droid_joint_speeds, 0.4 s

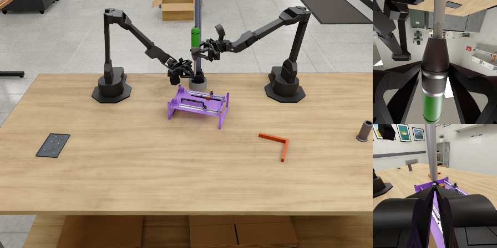R joints 95 8 131 -120 58 -35, 174 -27 167, 68 73 -12, 73 -68 0, 2. L joints 76 -4 120 0 -27 0, 182 -26 304, 24 -97 2, 97 24 0, 36. Camera 1519 -42 956, -78 -1 -63, -1 100 -1

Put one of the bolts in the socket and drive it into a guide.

[0.00, 0.00, 0.00, 0.00, 0.00, 0.00, 1.00, 0.00, 0.03, 0.00, 0.00, 0.01, 0.01, 0.60]
